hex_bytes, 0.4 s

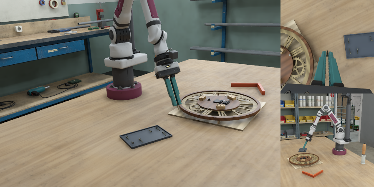R 107 346 923, 22 90 -38, -95 10 -30, 6. Camera 428, -2 31 95, 100 6 0

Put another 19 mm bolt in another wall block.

7946DE7C17E5703914FFD
